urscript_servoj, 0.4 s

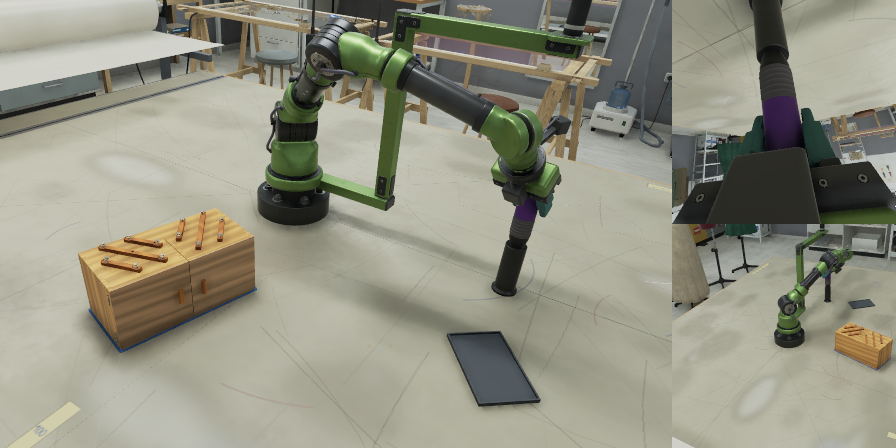R joints -44 46 49 77 -12 78 69, 1 515 946, -66 15 -74, -22 -98 0, 41. Camera 879 607 1348, -75 -42 -51, -52 85 6
servoj([-0.7716, 0.8074, 0.8620, 1.3360, -0.2167, 1.3568, 1.2014])
rq_move(144)

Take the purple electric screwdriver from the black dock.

servoj([-0.7784, 0.7848, 0.8635, 1.3051, -0.2240, 1.4044, 1.2038])
rq_move(172)
